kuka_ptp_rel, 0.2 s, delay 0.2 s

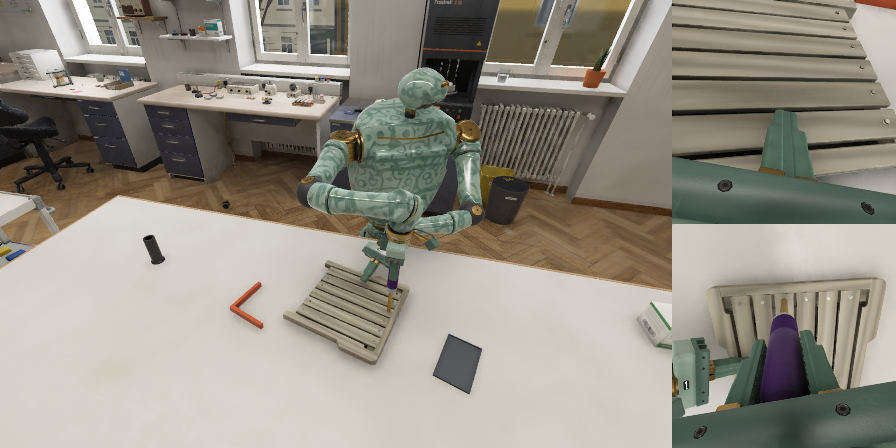R joints 96 36 -74 84 -141 127 -57, 576 -212 200, 1 1 -100, 86 -51 0, 30. L joints 61 -5 -90 87 25 -57 -114, 436 -247 42, 46 -69 -56, -83 -56 0, 0. Torso joints 250. Base. Camera 1166 -516 823, -79 18 -58, 22 97 0

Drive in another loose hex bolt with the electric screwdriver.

R: PTP_REL {A1 0.01, A2 0.04, A3 0.00, A4 0.08, A5 0.01, A6 -0.01, A7 0.05}
R: GRIP(20.1)
L: PTP_REL {A1 -0.02, A2 -0.13, A3 -0.01, A4 -0.10, A5 -0.03, A6 -0.04, A7 0.03}
L: GRIP(0.1)
